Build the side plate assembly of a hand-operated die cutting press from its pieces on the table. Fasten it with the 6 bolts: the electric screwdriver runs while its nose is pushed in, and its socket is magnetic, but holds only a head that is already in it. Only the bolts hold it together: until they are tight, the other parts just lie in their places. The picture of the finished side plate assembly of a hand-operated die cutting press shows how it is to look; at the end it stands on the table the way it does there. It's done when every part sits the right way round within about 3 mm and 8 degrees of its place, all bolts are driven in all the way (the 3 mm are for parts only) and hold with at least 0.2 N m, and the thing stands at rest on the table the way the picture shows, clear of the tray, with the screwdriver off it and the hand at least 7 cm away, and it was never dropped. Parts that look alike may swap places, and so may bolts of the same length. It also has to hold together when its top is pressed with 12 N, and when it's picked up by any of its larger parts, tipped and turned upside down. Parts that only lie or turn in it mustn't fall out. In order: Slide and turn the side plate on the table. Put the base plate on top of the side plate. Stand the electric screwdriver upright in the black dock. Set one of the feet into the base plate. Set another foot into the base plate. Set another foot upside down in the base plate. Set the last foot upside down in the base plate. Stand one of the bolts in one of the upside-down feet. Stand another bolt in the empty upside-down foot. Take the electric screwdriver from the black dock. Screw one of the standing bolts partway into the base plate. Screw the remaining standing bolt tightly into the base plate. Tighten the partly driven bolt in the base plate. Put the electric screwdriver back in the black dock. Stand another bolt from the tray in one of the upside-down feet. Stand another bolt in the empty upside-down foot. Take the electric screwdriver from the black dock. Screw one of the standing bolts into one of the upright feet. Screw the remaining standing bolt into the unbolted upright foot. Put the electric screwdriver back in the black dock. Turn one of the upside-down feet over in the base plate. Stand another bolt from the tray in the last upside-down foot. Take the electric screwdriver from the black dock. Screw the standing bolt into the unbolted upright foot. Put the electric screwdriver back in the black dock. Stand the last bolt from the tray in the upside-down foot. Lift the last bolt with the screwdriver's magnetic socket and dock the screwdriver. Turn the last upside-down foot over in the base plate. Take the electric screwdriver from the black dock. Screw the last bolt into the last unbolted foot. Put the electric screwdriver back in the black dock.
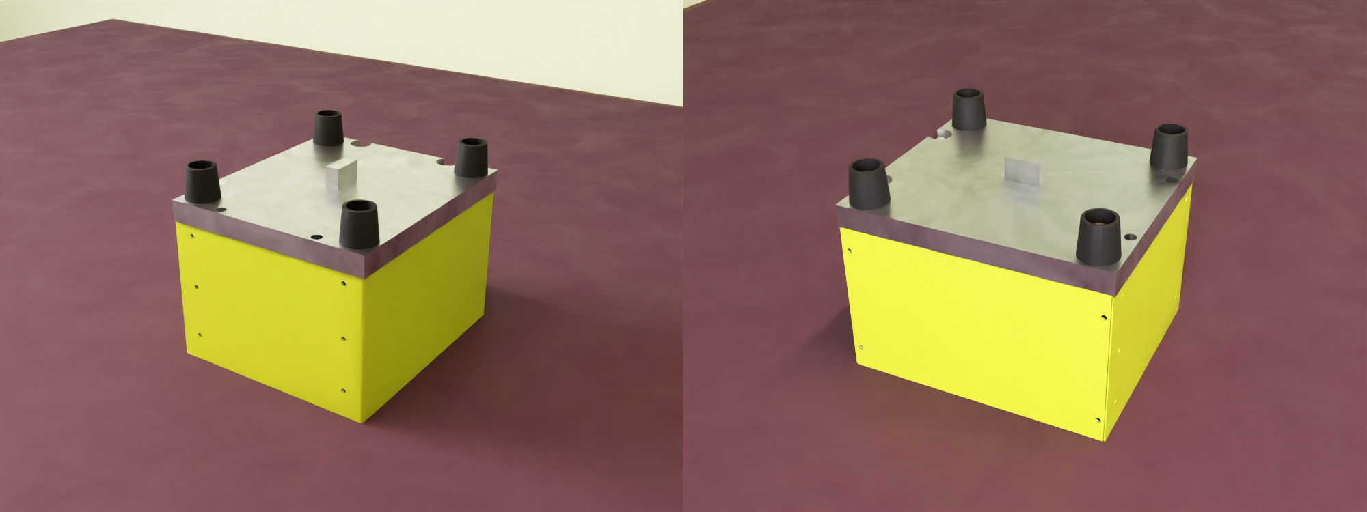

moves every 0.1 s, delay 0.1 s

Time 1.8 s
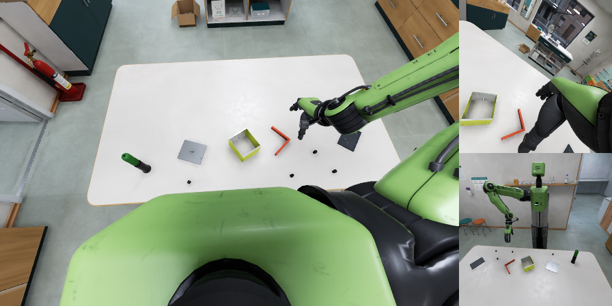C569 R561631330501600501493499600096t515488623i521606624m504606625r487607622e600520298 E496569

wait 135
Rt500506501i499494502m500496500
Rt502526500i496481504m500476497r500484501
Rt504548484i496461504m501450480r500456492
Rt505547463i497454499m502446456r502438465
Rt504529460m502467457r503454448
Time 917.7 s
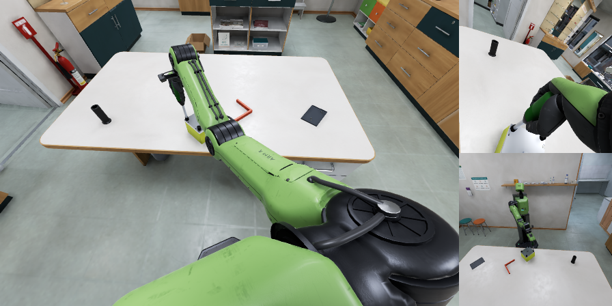C556 R448615399500600502442499582028t515523624i524566625m505566624r490543556e498589319 E478556

hold
Ri497483494
hold
hold
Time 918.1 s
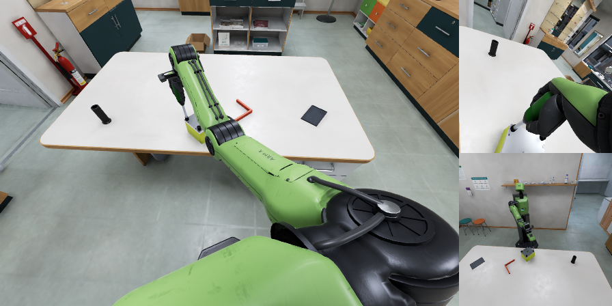C556 R448615399500600502442499582028t515523624i524566625m505566624r490543556e498589319 E478556

Rm501488496
hold
R500507500
R500506501
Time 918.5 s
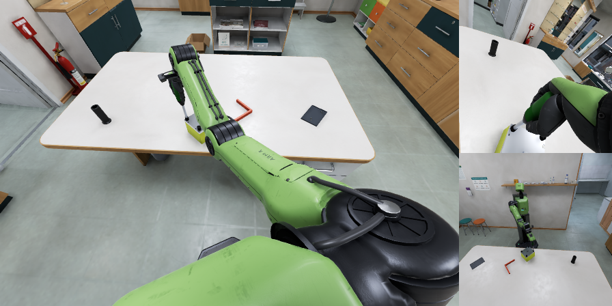C556 R448615399500600502442499582028t515523624i523567625m506566625r490543556e498589319 E478556

R499505501
R499503500499501500500
R499501500
R499499500
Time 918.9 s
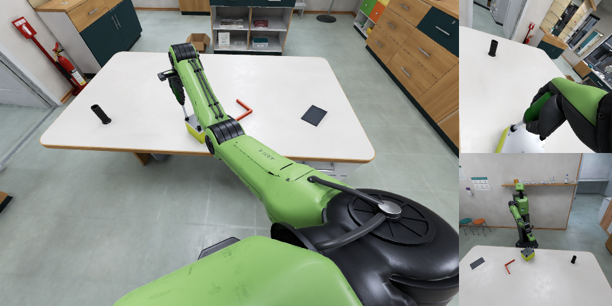C556 R448614399500600501443499582028t515523624i524567625m506566625r490543556e498589319 E478556

R499497500
R499494500499501500500
R499490500m499487495
R499484499
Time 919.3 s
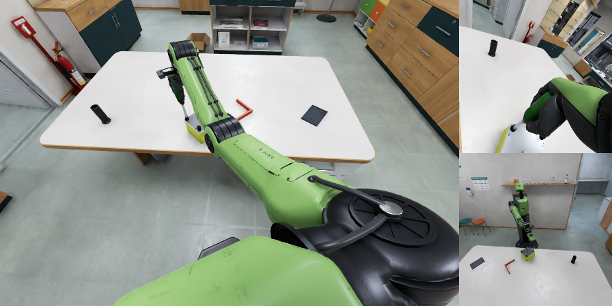C556 R449613398501600499443501582028t515523624i524567625m506567625r490543556e498587319 E478556

R499478498501500501500
R500479496t503533488
R500486498
R500490500
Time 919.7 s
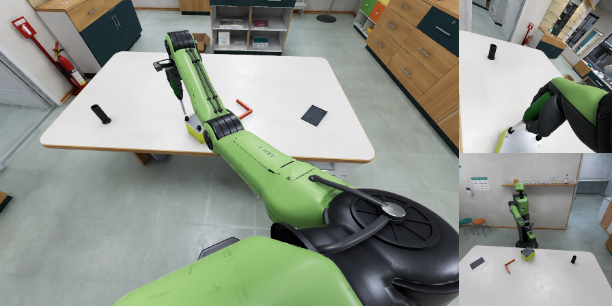C556 R448606398500600500444500583028t516524624i523567625m505566625r490543556e497585321 E478556

R500494500
hold
Rt502533488
hold
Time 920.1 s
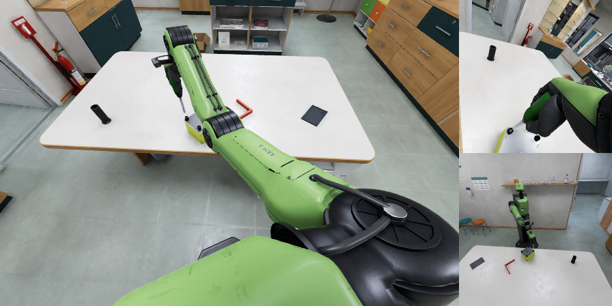C556 R448604398500600500444500583028t516524624i523567625m505566625r490543556e497584321 E478556

hold
hold
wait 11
Rt502533488
hold
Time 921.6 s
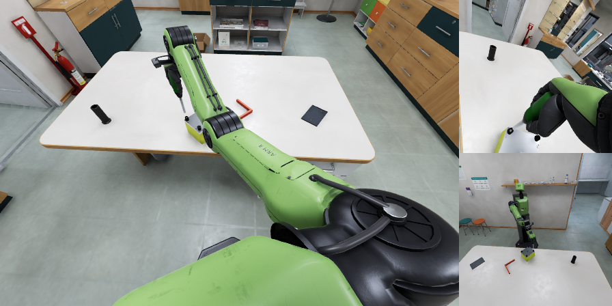C556 R448604398500600500444500583028t515524624i523567625m505566625r490543556e497584321 E478556

Ri498483495
hold
hold
hold
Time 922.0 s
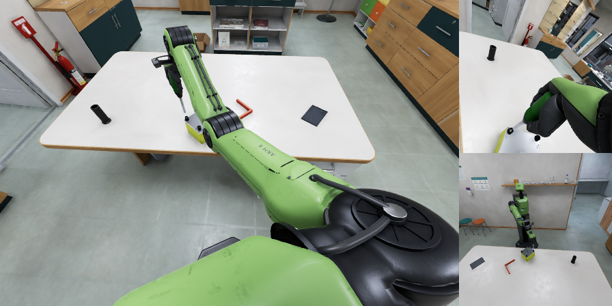C556 R448604398500600500444500583028t514524624i524567625m505567625r490543556e497584321 E478556

hold
hold
hold
Rt504533488
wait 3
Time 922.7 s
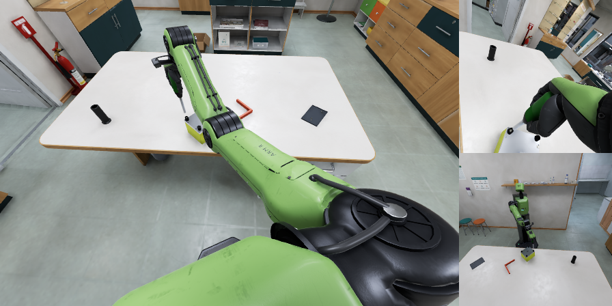C556 R448604398500600500444500583028t514524624i524567626m505567625r490543556e497584321 E478556

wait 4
R504499501500501500500
R511498503500503500500
R522498507500506500500
R535499511500509500500
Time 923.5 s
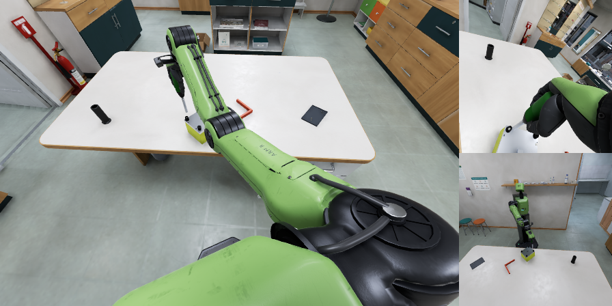C556 R452604399500600500446500584028t514524624i524567626m505567625r490543556e498584321 E478556

R544499512500511500500i497483494
R550497510500513500500
R551496506500513500500
R550496502500513500500
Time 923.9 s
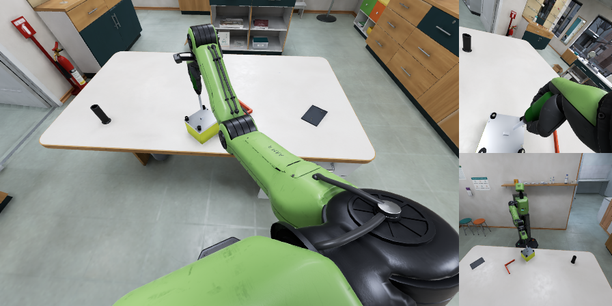C556 R471604403500600500462500592028t514524624i523567625m505567625r490543556e506589323 E478556

R542497500500511499500
R529498499500507499500
R515498499500504500500
R506498499500502500500
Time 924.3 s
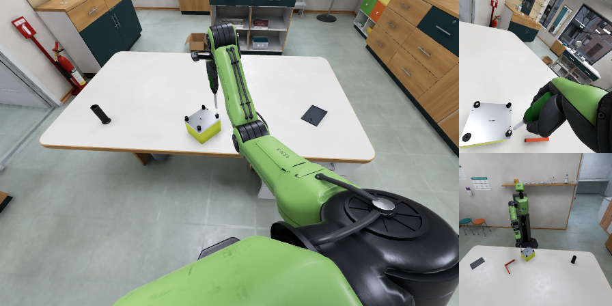C556 R485603403500600500474500597028t514524624i523567625m505566625r490543556e515594324 E478556

hold
hold
hold
hold
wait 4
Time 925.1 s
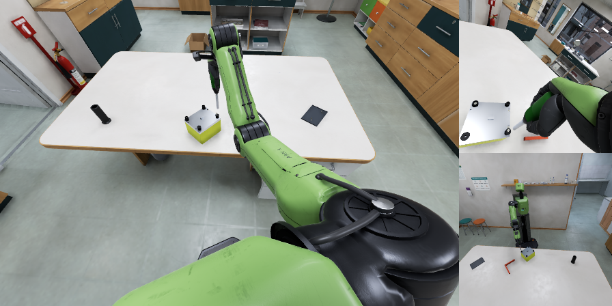C556 R487603403500600500476500597028t514524624i523567625m505566625r490543556e517595324 E478556

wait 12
R499500499
R497501498500499500500
R494503496500498500500
R491504495500498500500
R491506494500498501500
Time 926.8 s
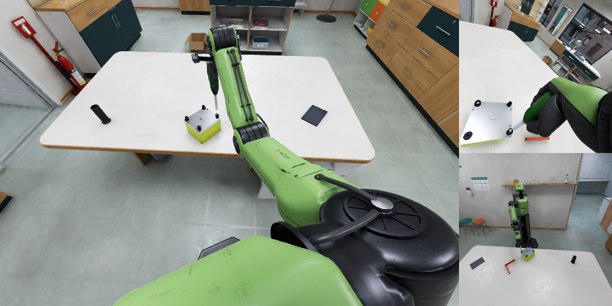C556 R485605402500600500474500597028t514524624i523567625m505566625r490543556e516595323 E478556

R492506494500498501500
R494507496
R497506498
R500505499
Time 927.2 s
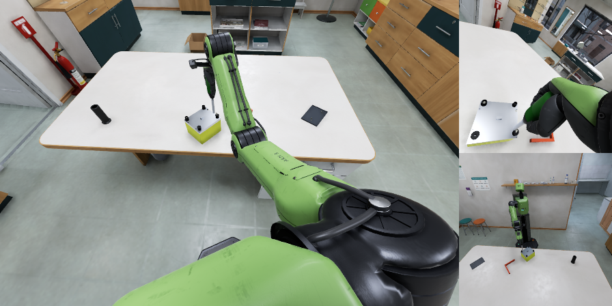C556 R482608401499600500472500596028t514524624i523567625m505566625r490543556e515598321 E478556

R502502499
R503500500
R503499500500501500500
R502499500
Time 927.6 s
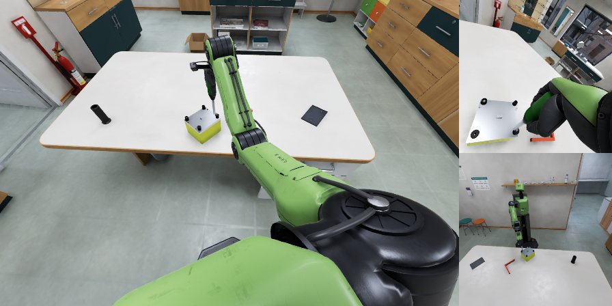C556 R483609401500600500472500596028t514524624i523567625m505566625r490543556e515599321 E478556

R502498500
R501496501
R501494501
R501492501500501500500
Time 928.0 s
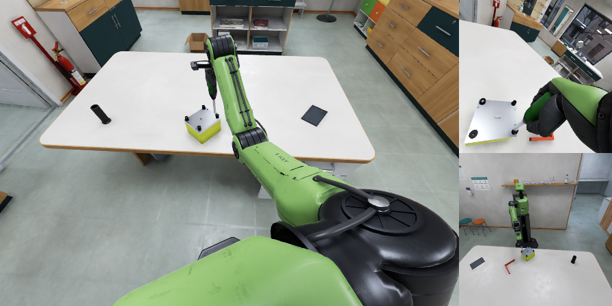C556 R483609401500600500473500596028t514524624i523567625m505566625r490543556e515599321 E478556

R503491502
R504489502500502500500
R506489502500502500500
R506490502
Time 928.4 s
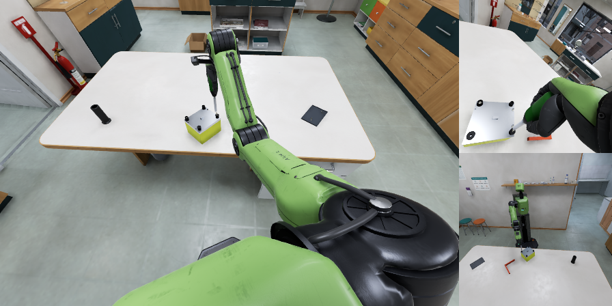C556 R485605402499600500475500597028t514524624i523567625m505566625r490543556e516597322 E478556

R504493502500501500500
hold
hold
hold
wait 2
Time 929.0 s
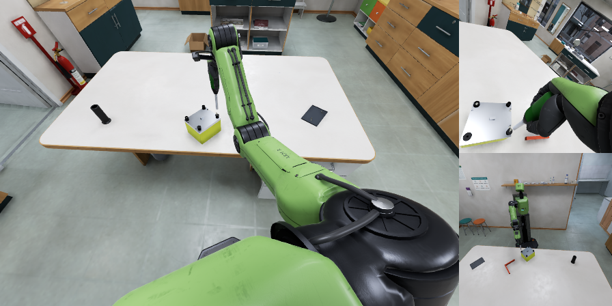C556 R486603403500600500476500597028t514524624i523567625m505566625r490543556e516595324 E478556

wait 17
R499500500
R497502501500499500500
R495505502500498500500
R494507502
R495508501501499500500
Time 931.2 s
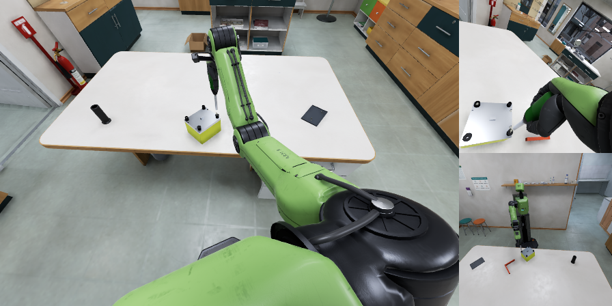C556 R485605403500600500475500597028t514524624i523567625m505566625r490543556e516595323 E478556

R496507501
R498505500
R499504499500500500500
R500502498
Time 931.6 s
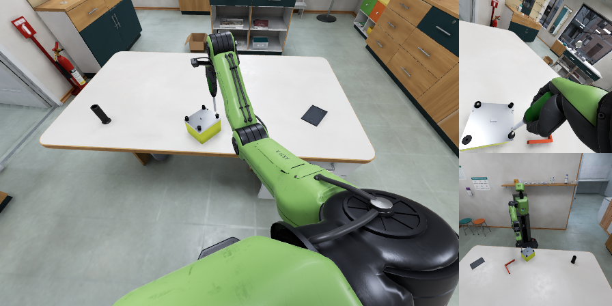C556 R483608404499600500474500596028t514524624i523567625m505566625r490543556e515596323 E478556

R501499497
R502498497t503533488
R502498497
R502496498
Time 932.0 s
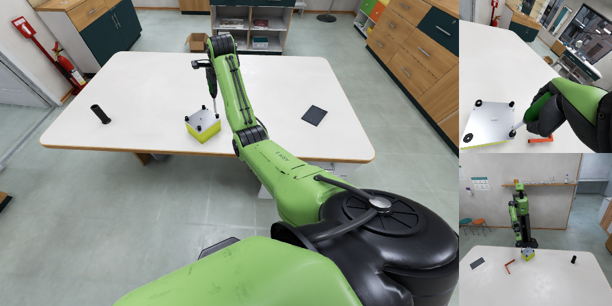C556 R484609403500600500474500596028t514524624i523567625m505567625r490543556e516597322 E478556

R501494500500501500500
R501491501
R502489500
R504488499500501500500
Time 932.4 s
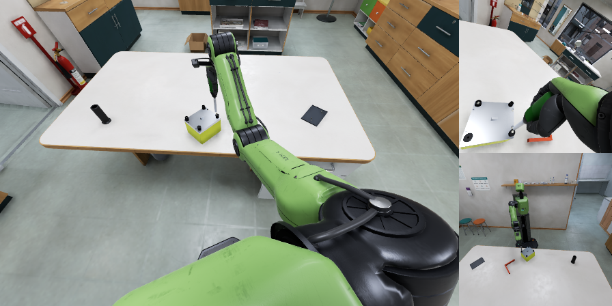C556 R484607403499600500475500597028t514524624i523567625m505567625r490543556e516597322 E478556

R505489499
R504492500500501500500
R502494500
hold
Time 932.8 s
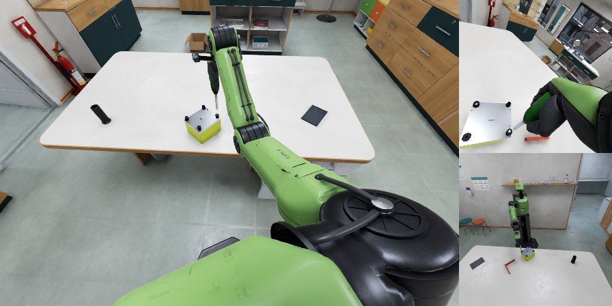C556 R486604403499600500476500597028t514524624i523567625m505567625r490543556e516595324 E478556

hold
hold
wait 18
R500500499
R499504497
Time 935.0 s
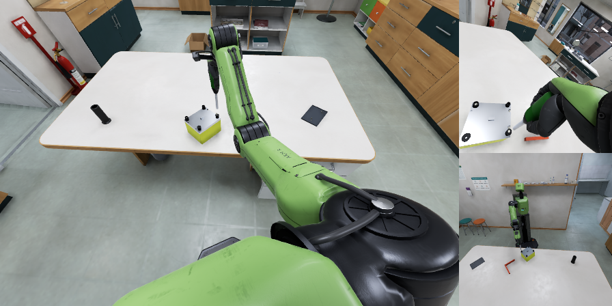C556 R486603403500600500476500597028t514524624i523567625m505567625r490543556e516595324 E478556

R499508496
R498511496
R498511497499499500500
R498507498
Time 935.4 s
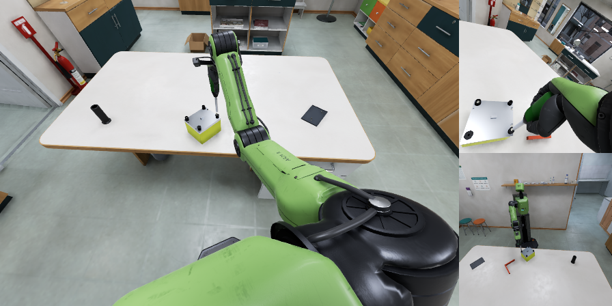C556 R486607402499600500476500597028t514524624i523567625m505567625r490543556e517598322 E478556

R499503499
hold
R500500499500500500500
hold
hold
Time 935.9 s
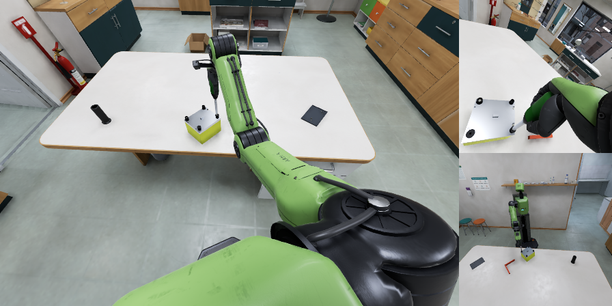C556 R485609402499600500475500597028t514524624i523567625m505566625r490543556e517598322 E478556

hold
hold
R500498500
R500496500
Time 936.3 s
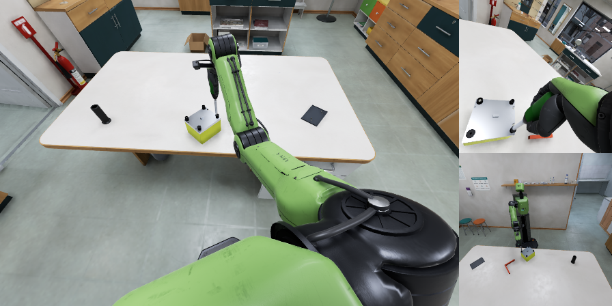C556 R485609402499600499475500597028t514524624i523567625m505567625r490543556e517599321 E478556

R500493499
R500490500
R500488501
R501487502
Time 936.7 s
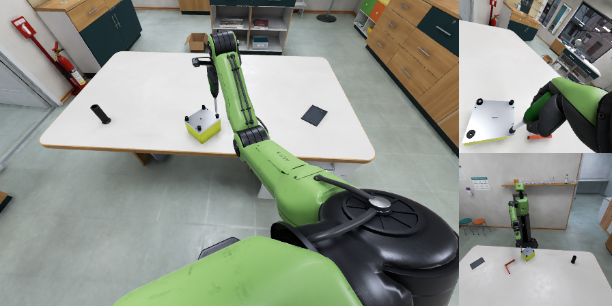C556 R485606402499600499475500597028t514524624i523567625m505567625r490543556e516598322 E478556

R502488502500501500500
R502492502
R502494503
hold
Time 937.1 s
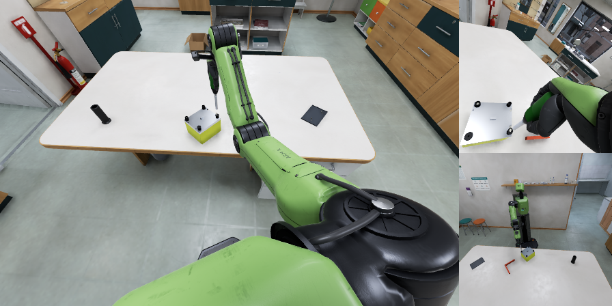C556 R486603403499600499476501597028t514524624i523567625m505567625r490543556e516595324 E478556

hold
hold
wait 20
R498500498
R497501497
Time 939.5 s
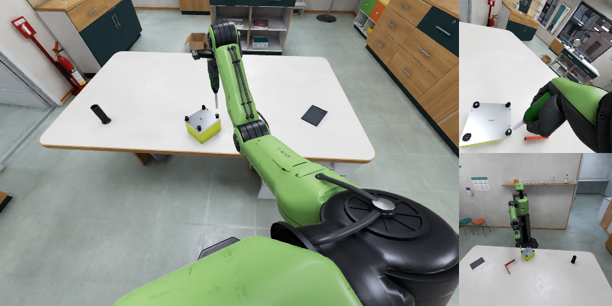C556 R486602403500600499476500597028t514524624i523567625m505567625r490543556e516594324 E478556

R495504496500498500500
R493506495501497500500
R492507494501497500500
R493508494500498500500
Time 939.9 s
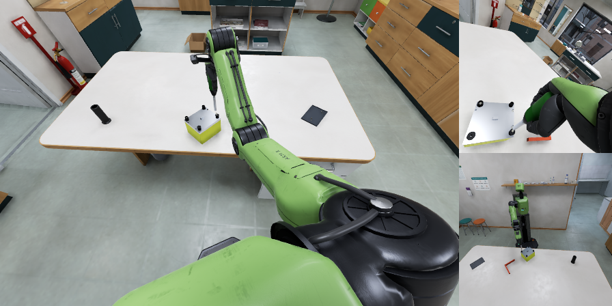C556 R484605401499600500473500596028t514524624i523567625m505567625r490543556e515596323 E478556

R496508496
R498507498
R500504499
R501502500
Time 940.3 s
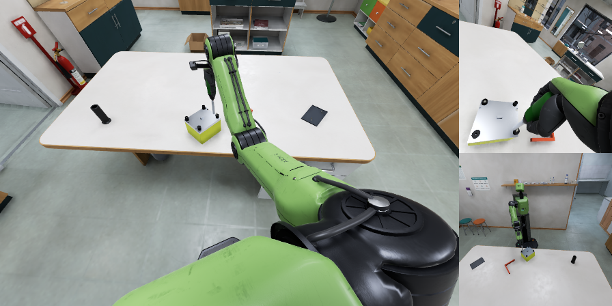C556 R482609400499600500472500596028t514524624i523567625m505567625r490543556e515599321 E478556

R502500501
R502499501500501500500
R502497500
R502496500
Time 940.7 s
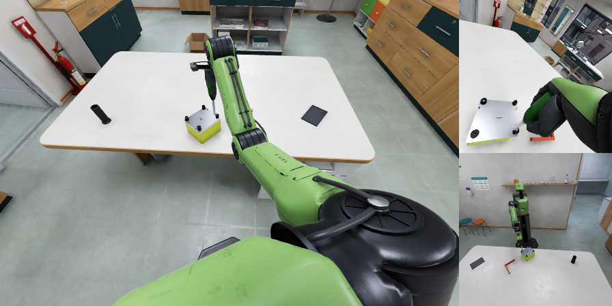C556 R483609401499600500473500596028t514524624i523567625m505567625r490543556e515599321 E478556

R502495500
R502494500
R502492501500501500500
R503489502
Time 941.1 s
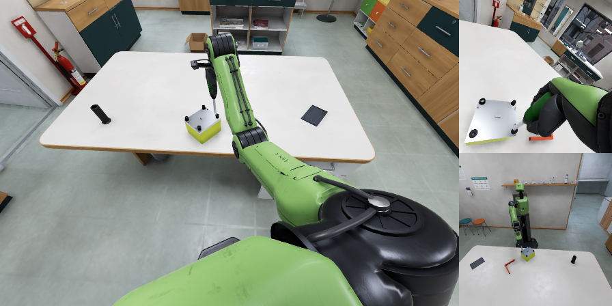C556 R484608401500600500473500596028t514524624i523567625m505567625r490543556e516598321 E478556

R504488504500502500500
R505489504
R505492503500502500500
R504494502
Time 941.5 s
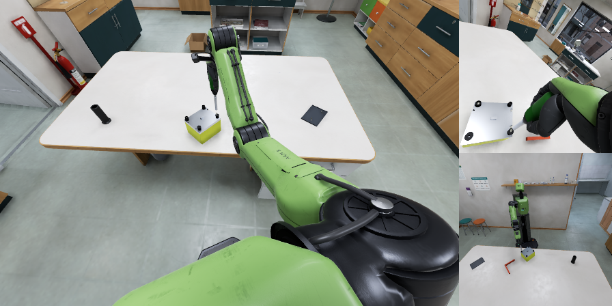C556 R485604403500600500475500597028t514524624i523567625m505567625r490543556e516595323 E478556

R502495501
hold
hold
hold
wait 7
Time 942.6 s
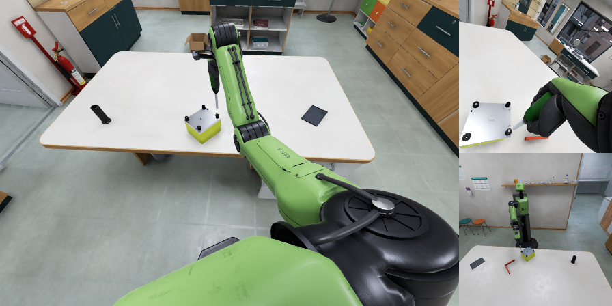C556 R486603403500600500476500597028t514524624i523567625m505567625r490543556e516594324 E478556

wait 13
R500499499
R498501497501499500500
R496504496
R495507495500499500500m501486494
R496508494500499500500
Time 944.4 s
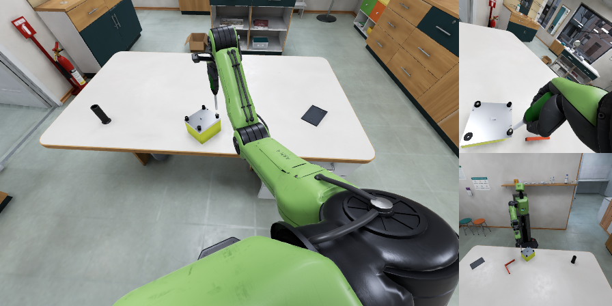C556 R485604402499600500475499597028t514524624i523567625m505567625r490543556e516596323 E478556

R497506496500499500500
R499503498t504533488
hold
hold
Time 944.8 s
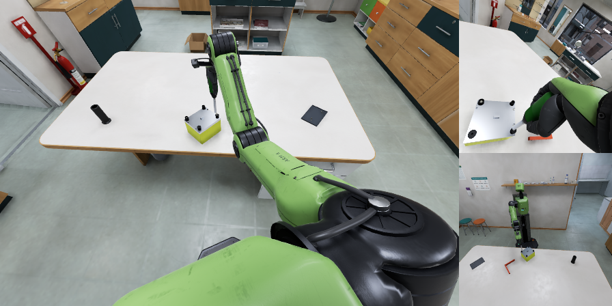C556 R484607401499600500474500597028t514524624i523567625m507567625r490543556e516598321 E478556

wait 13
Rt504533488
hold
hold
hold
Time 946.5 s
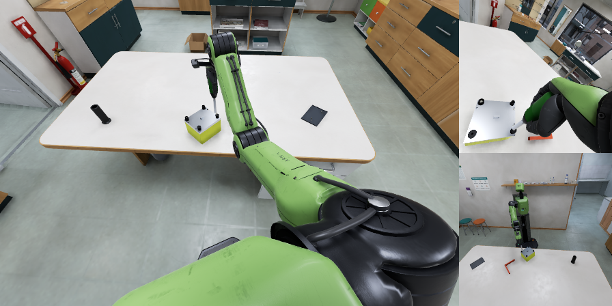C556 R484607401499600500474500597028t515524624i523567625m507567625r490543556e516598321 E478556

R500499501
R501501502
hold
hold
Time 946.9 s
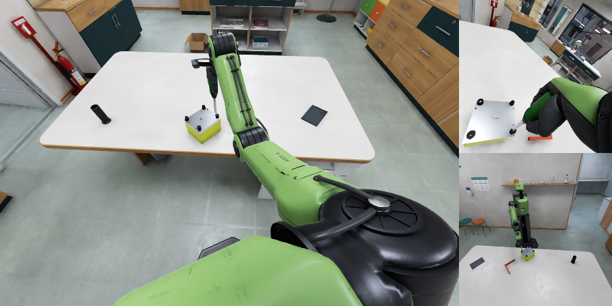C556 R485608402499600500474500597028t515524624i523567625m507567625r490543556e516598322 E478556

R500499500m499486494
R501500500
R501500500
R501501499500500500500
R500502498
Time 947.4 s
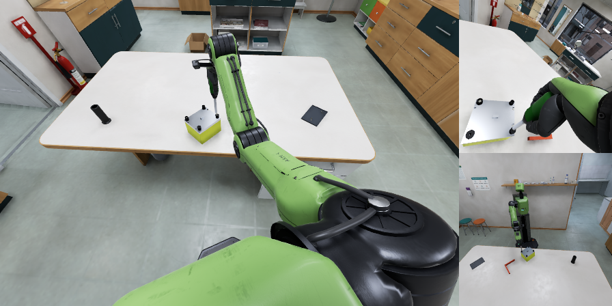C556 R485608402500600500474500597028t515524624i523567625m506566625r490543556e516598321 E478556

R500502498
R500503499i499483495
R500506500
R500507500
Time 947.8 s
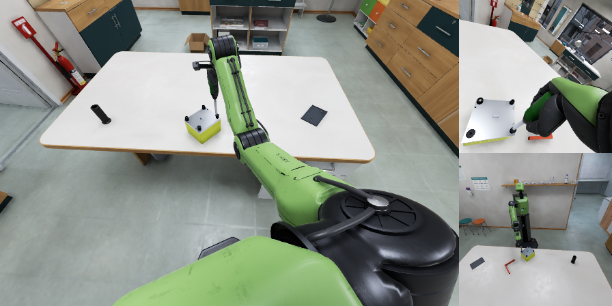C556 R485609402499600501474499597028t515524624i524567625m506566625r490543556e517599321 E478556

Ri497484495
R500502500
R499499499m500486495
R499499499
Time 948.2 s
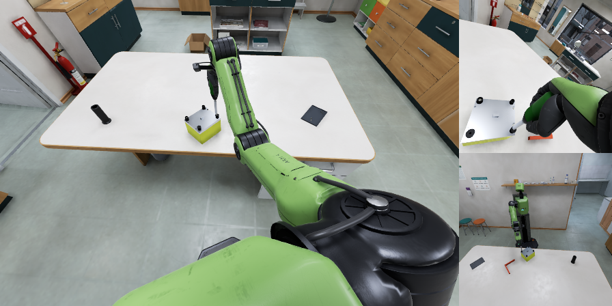C556 R485609402500600501474499597028t515524624i525567625m506566625r490543556e517600321 E478556

hold
hold
hold
hold
